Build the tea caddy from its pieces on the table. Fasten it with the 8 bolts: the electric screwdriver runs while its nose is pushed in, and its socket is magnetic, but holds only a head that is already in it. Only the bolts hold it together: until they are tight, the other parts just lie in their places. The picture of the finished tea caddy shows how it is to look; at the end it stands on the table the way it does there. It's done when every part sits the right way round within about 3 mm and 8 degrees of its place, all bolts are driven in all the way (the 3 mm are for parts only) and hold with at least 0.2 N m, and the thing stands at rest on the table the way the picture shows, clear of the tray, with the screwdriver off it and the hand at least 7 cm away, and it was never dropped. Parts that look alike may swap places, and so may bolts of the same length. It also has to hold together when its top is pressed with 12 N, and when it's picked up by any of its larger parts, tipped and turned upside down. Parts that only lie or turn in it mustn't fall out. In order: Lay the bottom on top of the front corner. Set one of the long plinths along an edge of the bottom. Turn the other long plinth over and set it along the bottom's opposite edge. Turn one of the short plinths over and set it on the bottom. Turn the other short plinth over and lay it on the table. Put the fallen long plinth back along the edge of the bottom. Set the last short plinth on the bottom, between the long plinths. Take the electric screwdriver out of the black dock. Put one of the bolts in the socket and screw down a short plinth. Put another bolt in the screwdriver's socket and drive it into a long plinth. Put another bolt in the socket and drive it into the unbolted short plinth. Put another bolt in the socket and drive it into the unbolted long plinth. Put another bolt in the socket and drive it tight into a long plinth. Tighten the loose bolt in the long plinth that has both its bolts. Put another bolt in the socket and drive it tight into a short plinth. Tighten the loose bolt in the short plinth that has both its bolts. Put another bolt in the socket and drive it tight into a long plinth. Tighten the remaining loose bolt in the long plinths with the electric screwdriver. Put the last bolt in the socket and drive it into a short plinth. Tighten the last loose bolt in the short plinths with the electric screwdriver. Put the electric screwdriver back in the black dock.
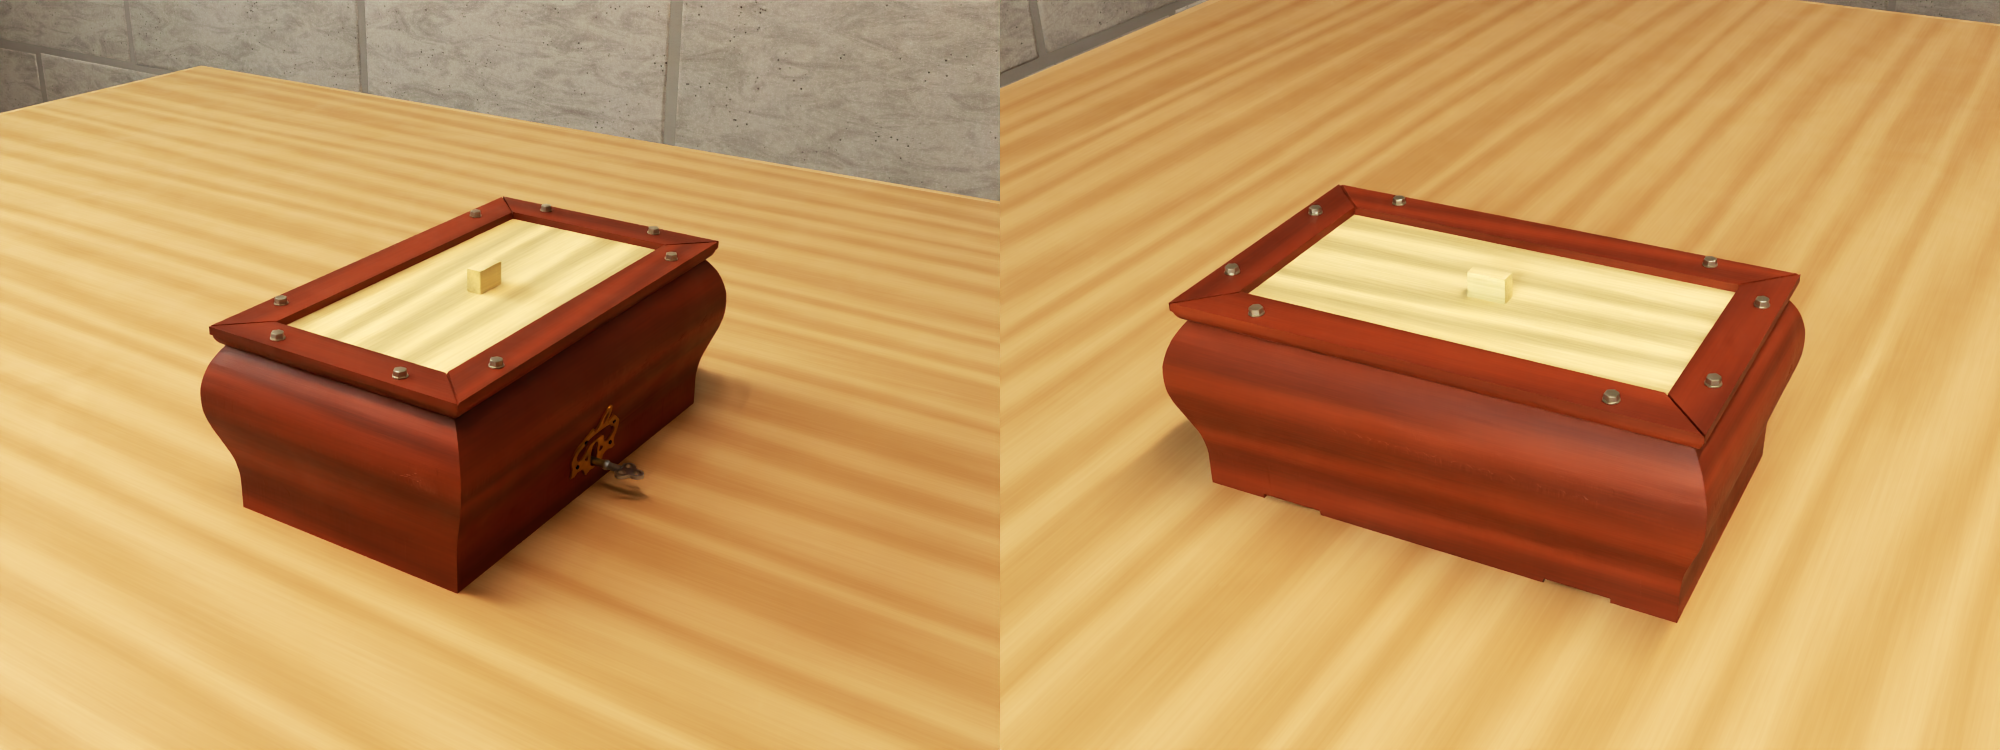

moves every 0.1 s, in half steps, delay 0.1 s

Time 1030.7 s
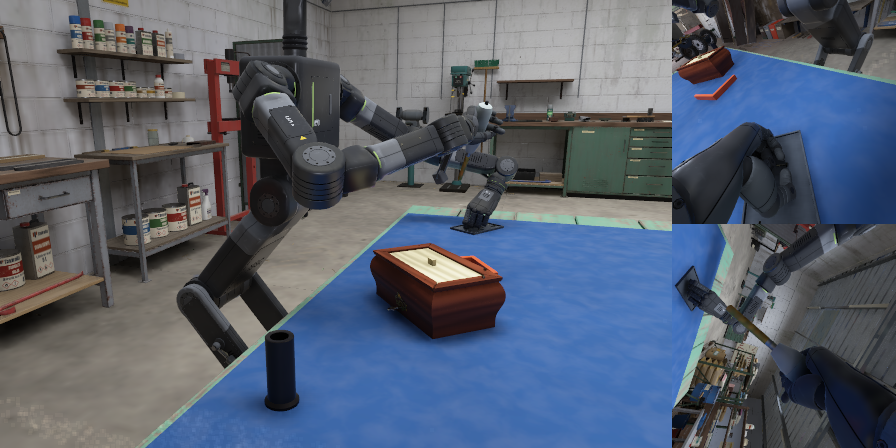C514 R596523548594510532472472592000t518567615i521579626m505542622r488559620l473579609e490537474 L604601639484597517565497576005t517467607i518439608m506456574r490460566l478461559e562539666

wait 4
Lt500497499i500502500
L498500501t500498499i500502499
Lt501496498i501504498m500501498r500500498l501500498
L498502501t501495498i501505498m500500497r500500497
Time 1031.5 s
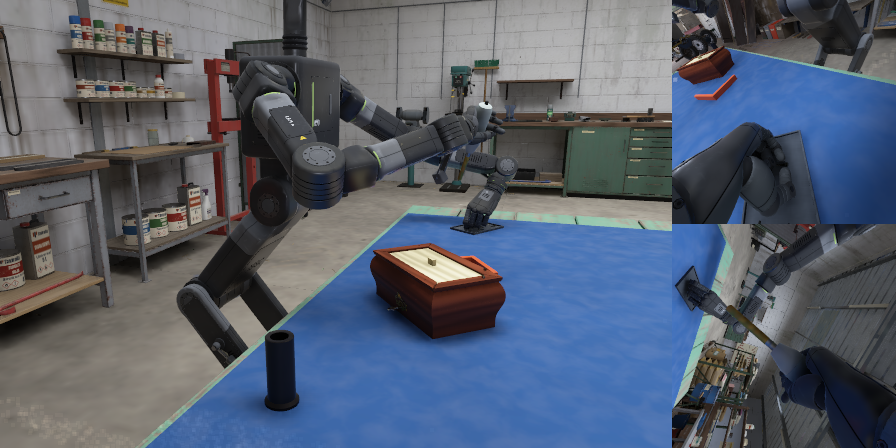C514 R596523548594510532472472592000t518567615i521579626m505542622r488559620l473579609e490537474 L604601640484597517565497576001t518465606i518441607m507456573r490460565l479461559e562539666

Lm500500497r500500497l501500497
Lt500497499m500500497r500500497
L498500501t500498499i500502500m500500497r500500497l500500498
Lt500498499i500502500m500500497r500500497l500500498
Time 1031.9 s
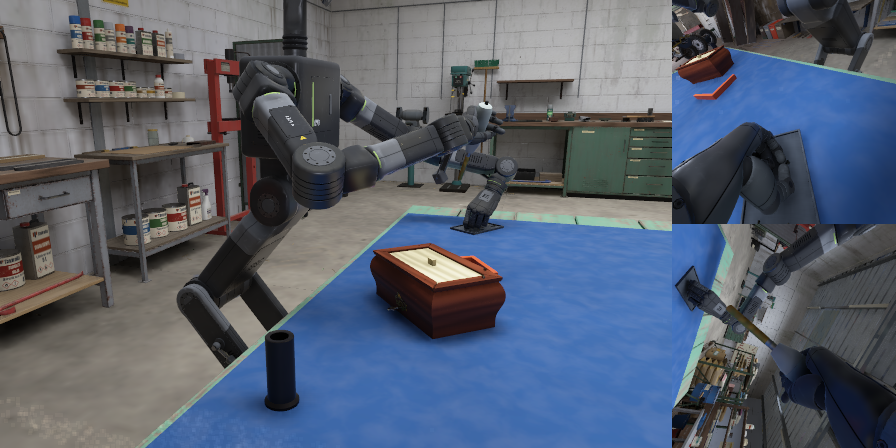C514 R596523548594510532472472592000t518567615i521579626m505542622r488559620l473579609e490537474 L604602640484597517565497576000t518460604i519445605m507456569r490460562l479460556e562539665

L498502501t500500501i500501501m500500497r500500497l500500498
Rm501490494 Lt500498500i500502500m500500497r500499497l500499498
Lm500500497l500499498
Lt500497499i500503500m500500497r500499498l500499498
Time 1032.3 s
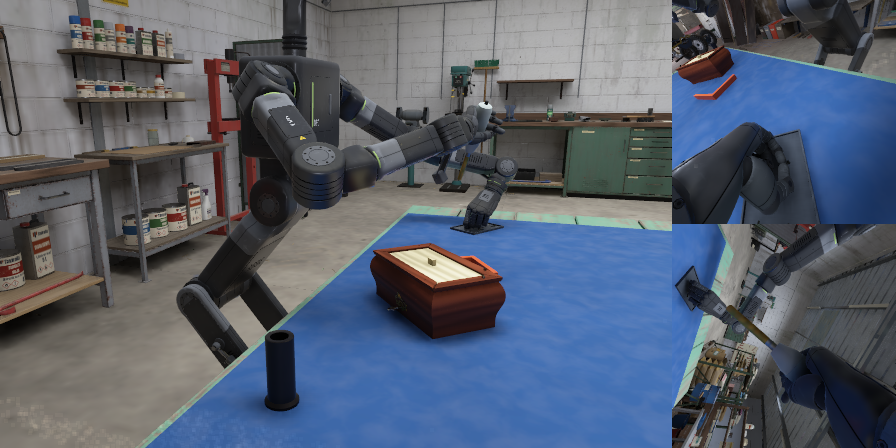C514 R596523548594510532472472592000t518567615i521579626m505542621r488559620l473579609e490537474 L604602640484597517565497576000t518460604i519446605m507456565r490459558l479460553e562539665

Rm501491495 Lm500499498r500499498l500499498
Lt500497499
L498502501t500496499m500499499r500499499l500499499
Lr500498499
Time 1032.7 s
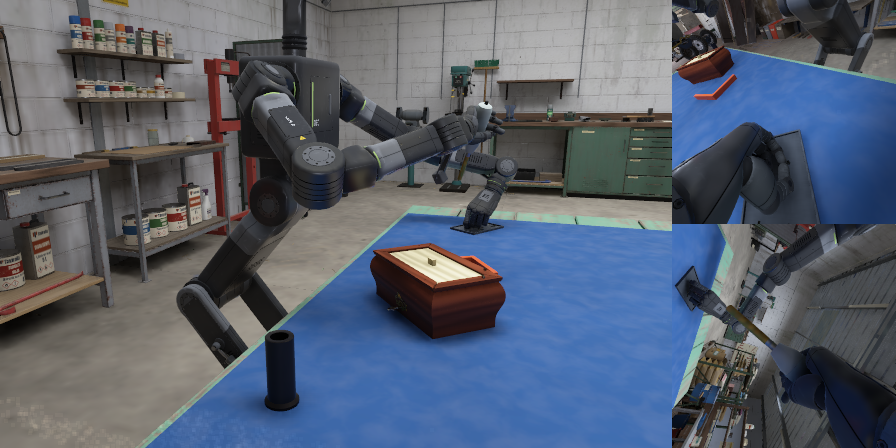C514 R596523548594510532472472592000t518567615i521579626m505542621r488559620l473579609e490537474 L604602639484597517565497576000t518460605i519446606m507455563r490458556l478458551e562539665

hold
Li501503499
L498500501
hold
Lt500496498i500504499
